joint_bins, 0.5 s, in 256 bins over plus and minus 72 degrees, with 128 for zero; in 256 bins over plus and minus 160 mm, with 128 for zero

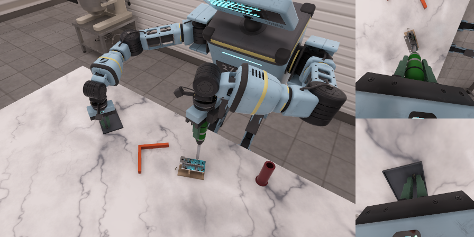R joints 109 52 -92 70 87 -78 137, 590 -432 15, 0 0 -100, 87 -49 0, 11. L joints 132 15 -87 81 -80 98 -29, 539 38 237, 0 -1 -100, -99 10 0, 35. Torso joints 362. Base. Camera 989 261 798, -58 -40 -71, -58 81 1

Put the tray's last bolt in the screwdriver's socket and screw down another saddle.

128 128 128 128 128 128 128 0 128 128 128 128 128 128 128 0 128 128 128 128
